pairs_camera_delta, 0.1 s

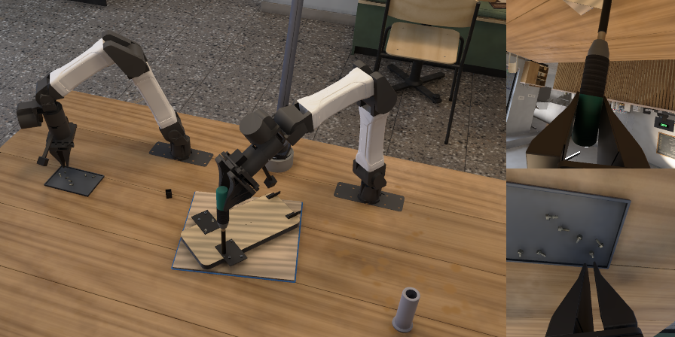R -566 -13 1742, -1 64 77, -100 0 -1, 9. L -68 82 1370, -73 69 1, 52 56 -64, 30. Camera 1150, 1 -77 -64

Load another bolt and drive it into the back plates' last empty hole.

R: position x=+0 y=+0 z=+0 rotation rx=+0.0 ry=-0.1 rz=-0.1 | L: grip=-10
